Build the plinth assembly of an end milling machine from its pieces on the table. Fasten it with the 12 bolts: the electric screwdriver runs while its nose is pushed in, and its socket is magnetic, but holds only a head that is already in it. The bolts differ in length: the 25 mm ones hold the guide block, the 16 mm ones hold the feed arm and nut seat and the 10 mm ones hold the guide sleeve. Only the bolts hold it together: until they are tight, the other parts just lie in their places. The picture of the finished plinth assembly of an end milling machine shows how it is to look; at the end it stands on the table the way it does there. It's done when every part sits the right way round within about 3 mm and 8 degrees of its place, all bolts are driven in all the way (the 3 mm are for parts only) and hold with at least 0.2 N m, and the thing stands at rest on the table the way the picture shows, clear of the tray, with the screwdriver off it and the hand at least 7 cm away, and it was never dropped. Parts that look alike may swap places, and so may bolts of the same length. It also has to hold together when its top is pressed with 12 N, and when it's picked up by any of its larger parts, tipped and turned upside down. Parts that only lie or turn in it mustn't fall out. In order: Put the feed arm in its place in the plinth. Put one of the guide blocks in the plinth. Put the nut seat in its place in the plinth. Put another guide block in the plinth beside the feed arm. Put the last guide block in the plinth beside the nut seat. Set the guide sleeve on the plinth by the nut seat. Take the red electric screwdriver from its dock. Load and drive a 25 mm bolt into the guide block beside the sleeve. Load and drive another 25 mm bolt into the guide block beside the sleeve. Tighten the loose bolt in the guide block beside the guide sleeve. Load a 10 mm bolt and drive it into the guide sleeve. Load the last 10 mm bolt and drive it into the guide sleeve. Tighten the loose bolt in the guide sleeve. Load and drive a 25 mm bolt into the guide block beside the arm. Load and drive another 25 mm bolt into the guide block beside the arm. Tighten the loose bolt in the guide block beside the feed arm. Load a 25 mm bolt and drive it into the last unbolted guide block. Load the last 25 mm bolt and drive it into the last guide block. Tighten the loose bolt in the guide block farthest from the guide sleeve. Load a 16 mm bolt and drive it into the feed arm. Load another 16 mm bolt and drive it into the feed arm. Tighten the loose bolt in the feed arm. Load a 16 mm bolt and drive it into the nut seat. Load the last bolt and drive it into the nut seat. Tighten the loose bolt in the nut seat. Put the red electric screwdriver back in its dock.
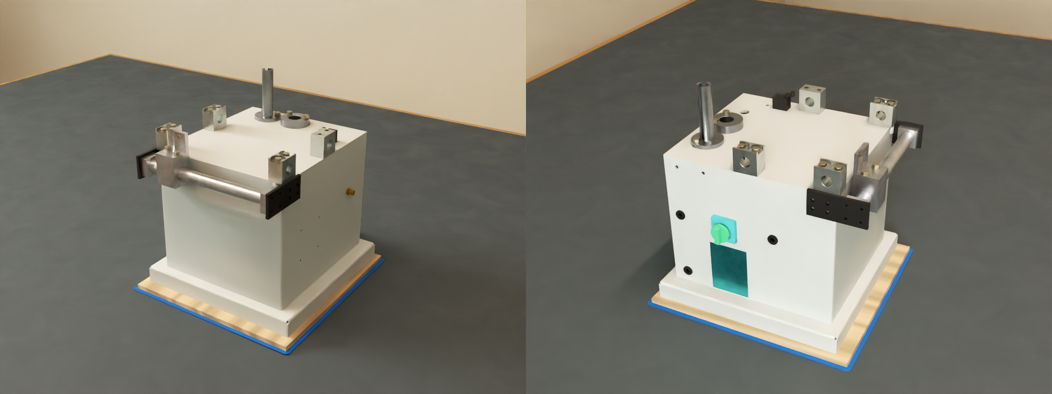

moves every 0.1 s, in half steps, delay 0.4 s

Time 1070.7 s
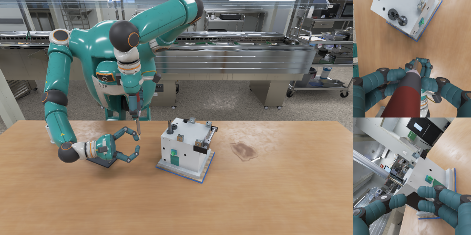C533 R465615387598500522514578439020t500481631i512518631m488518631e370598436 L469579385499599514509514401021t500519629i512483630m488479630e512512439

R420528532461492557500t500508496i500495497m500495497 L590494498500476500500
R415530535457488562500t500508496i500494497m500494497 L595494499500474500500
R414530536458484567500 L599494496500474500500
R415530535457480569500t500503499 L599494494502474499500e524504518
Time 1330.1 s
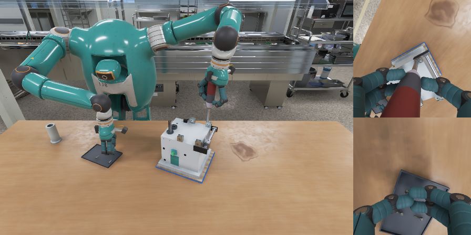C533 R430647408500600500500500400000t500494629i512503630m488504630e359571424 L531589413492599512554515417022t500520628i512483630m488479629e551523478

hold
hold
hold
hold
hold
hold
hold
hold
hold
hold
hold
hold
hold
hold
hold
hold
hold
hold
hold
Lt500489495
hold
hold
hold
hold
hold
hold
hold
hold
hold
hold
hold
hold
hold
hold
hold
hold
Li500512493
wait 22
L501508502
L501500502
L501490502
L501486502
L499484503
L500484500m500510494
L505492497
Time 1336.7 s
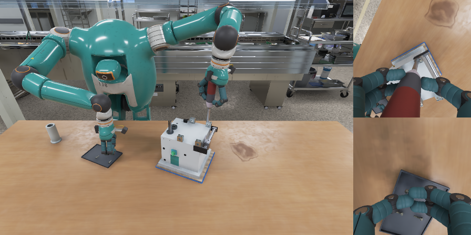C533 R430647408500600500500500400000t500494629i512503630m488504630e359571424 L532589413492599513554515417022t500520629i512483630m488480630e551523478

L510498493
L513500494e495494496
L511500495
L507498496
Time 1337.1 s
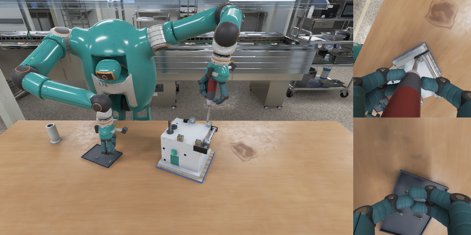C533 R430647408500600500500500400000t500494629i512503630m488504630e359571424 L532586413492599513554515417022t500520629i512483630m488480630e551522478

L503496498
hold
hold
L500500500
